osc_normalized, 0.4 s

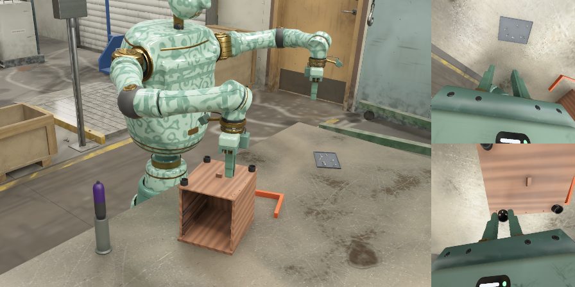R 585 -327 248, -1 0 -100, -43 90 0, 22. L 441 402 267, 0 0 -100, 49 -87 0, 36. Base. Camera 1248 -1213 809, -58 71 -40, 77 64 3

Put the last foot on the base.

[0.028, -0.034, -0.113, 0.003, 0.003, -0.189, 1.00, 0.000, 0.000, 0.000, 0.000, 0.000, 0.000, 0.34, 0.000, 0.000, 0.000]
